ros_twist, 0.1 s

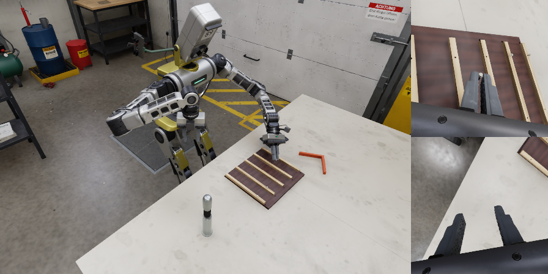R 328 -291 308, 0 0 -100, 76 65 0, 44. L 571 65 89, 53 -54 -66, -47 -83 30, 6. Base. Camera 929 -897 1011, -51 59 -63, 76 65 0

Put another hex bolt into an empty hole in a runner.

right_twist: {linear: {x: 0.000, y: 0.000, z: 0.000}, angular: {x: 0.00, y: 0.00, z: 0.00}}
right_gripper: {position: 0.044}
left_twist: {linear: {x: 0.061, y: -0.109, z: -0.046}, angular: {x: 0.48, y: -0.69, z: -0.54}}
left_gripper: {position: 0.000}
cmd_vel: {linear: {x: 0.000, y: 0.000}, angular: {z: 0.00}}
